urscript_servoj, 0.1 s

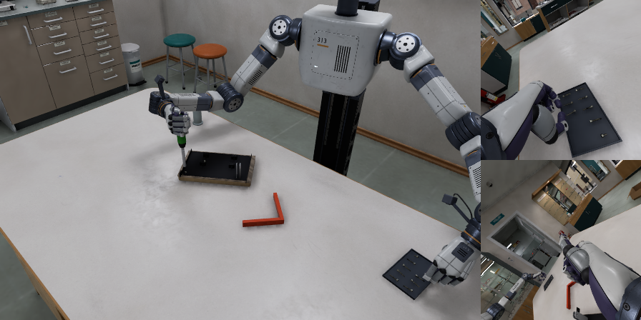R joints 29 26 13 71 107 -86 15, 582 -284 259, -23 97 1, 97 23 4, 0, tips 54 100 78, 23 34 62, 5 31 67, -11 34 72, -28 43 76. L joints 44 51 -34 48 92 -60 -37, 623 491 38, -7 -23 -97, -96 28 0, 1, tips 17 -35 107, 19 -59 107, 6 -43 74, -10 -40 66, -21 -39 59. Torso joints 681. Base. Camera 1403 373 856, -69 -41 -59, -51 86 0
servoj([0.5080, 0.4609, 0.2348, 1.2452, 1.8652, -1.5092, 0.2656]) # right
rq_move(255) # right
set_thumb([0.054, 0.100, 0.078]) # right
set_index([0.023, 0.034, 0.062]) # right
set_middle([0.005, 0.031, 0.067]) # right
set_ring([-0.011, 0.034, 0.072]) # right
set_little([-0.028, 0.043, 0.076]) # right
servoj([0.7668, 0.8815, -0.5978, 0.8311, 1.6087, -1.0402, -0.6524]) # left
rq_move(252) # left
set_thumb([0.017, -0.035, 0.107]) # left
set_index([0.019, -0.059, 0.107]) # left
set_middle([0.006, -0.043, 0.074]) # left
set_ring([-0.010, -0.040, 0.066]) # left
set_little([-0.021, -0.039, 0.059]) # left
set_torso([0.681])
set_base([0.000, 0.000, 0.0000])

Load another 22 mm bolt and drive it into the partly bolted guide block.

servoj([0.5081, 0.4627, 0.2336, 1.2491, 1.8631, -1.5086, 0.2660]) # right
set_index([0.022, 0.035, 0.061]) # right
set_middle([0.005, 0.033, 0.063]) # right
set_ring([-0.011, 0.035, 0.070]) # right
set_little([-0.029, 0.043, 0.075]) # right
servoj([0.7567, 0.8772, -0.5969, 0.8342, 1.6083, -1.0304, -0.6526]) # left
rq_move(253) # left
set_index([0.019, -0.059, 0.108]) # left
set_base([0.000, 0.000, 0.0001])
